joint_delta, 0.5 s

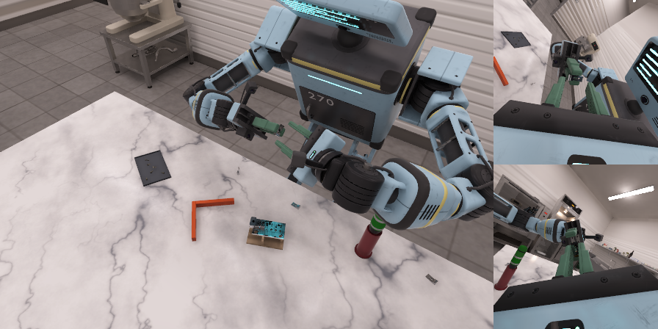R joints 79 38 -48 120 127 -11 76, 492 -6 346, 25 91 33, 58 -41 70, 12. L joints 112 33 -65 83 -27 73 -22, 501 29 350, -42 -89 -17, -69 19 70, 40. Torso joints 353. Base. Camera 990 261 798, -58 -40 -71, -58 81 1

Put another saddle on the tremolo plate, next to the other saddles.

R500501500500500499500488 L497496498510496488502496 B500500500
